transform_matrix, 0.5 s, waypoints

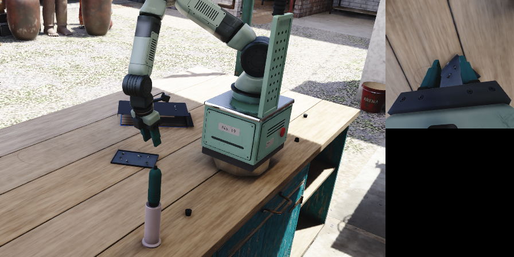R 263 179 823, -5 -33 -94, -99 15 0, 42. Camera -594 1245 1478, 50 -77 -40, -82 -57 8
matrix: -0.143 -0.988 -0.052 0.263 -0.932 0.152 -0.328 0.179 0.332 0.001 -0.943 0.823; gripper: 0.042

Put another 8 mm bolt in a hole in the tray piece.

matrix: -0.049 -0.999 -0.015 0.257 -0.955 0.051 -0.293 0.189 0.293 -0.001 -0.956 0.798
